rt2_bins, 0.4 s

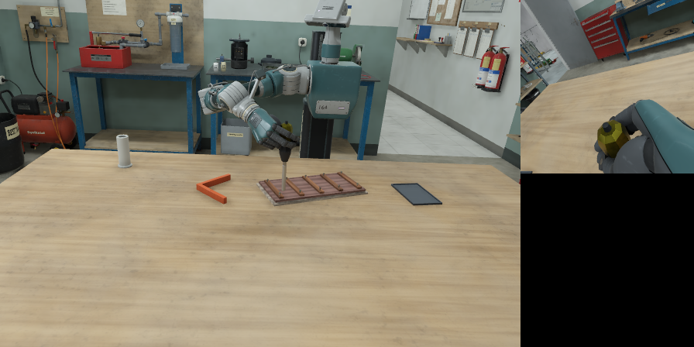R 639 -188 195, -4 86 -51, 100 0 -7, 0, tips 14 39 121, 24 49 123, 5 50 123, -10 44 55, -22 42 51. Base. Camera 1684 -306 527, -92 2 -38, 1 100 4

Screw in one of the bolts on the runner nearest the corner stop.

0 128 128 130 132 122 128 255 128 128 128 128 128 128 128 128 128 128 128 128 128 128 128 128 128 128
